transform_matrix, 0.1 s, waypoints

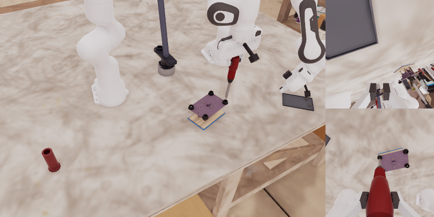R 434 74 1069, 0 0 -100, 0 -100 0, 37. L 500 375 842, -24 -57 -79, 59 -73 35, 11. Camera 1108 -634 1705, -63 34 -70, 48 88 0
right matrix: 1.000 -0.001 0.004 0.434 -0.001 -1.000 -0.002 0.074 0.004 0.002 -1.000 1.069; gripper: 0.037
left matrix: 0.769 0.594 -0.236 0.500 0.385 -0.725 -0.571 0.375 -0.510 0.349 -0.786 0.842; gripper: 0.011

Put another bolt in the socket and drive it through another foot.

right matrix: 1.000 -0.009 0.011 0.433 -0.009 -1.000 0.005 0.073 0.011 -0.005 -1.000 1.069; gripper: 0.027
left matrix: 0.942 0.309 -0.131 0.525 0.261 -0.921 -0.289 0.441 -0.210 0.238 -0.948 0.832
